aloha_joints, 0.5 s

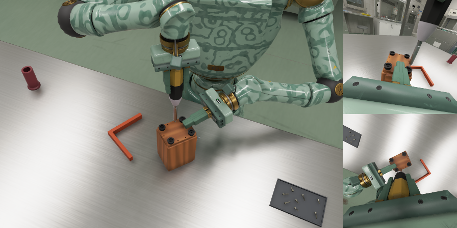R joints 105 31 -71 110 143 -132 104, 463 -105 297, 12 5 -99, 39 -92 0, 33. L joints 45 28 -65 120 18 -39 -135, 471 -69 157, 57 -80 -21, -82 -58 -1, 0. Torso joints 260. Base. Camera 1066 -32 933, -62 -9 -78, -14 99 0
[0.781, 0.487, -1.140, 2.097, 0.311, -0.684, -2.348, 0.00, 1.833, 0.547, -1.243, 1.920, 2.491, -2.295, 1.819, 0.30, 0.260, 0.000, 0.000, 0.000]

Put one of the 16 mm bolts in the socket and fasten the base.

[0.790, 0.487, -1.160, 2.073, 0.337, -0.704, -2.349, 0.00, 1.792, 0.549, -1.225, 1.925, 2.471, -2.309, 1.822, 0.00, 0.260, 0.000, 0.000, 0.000]
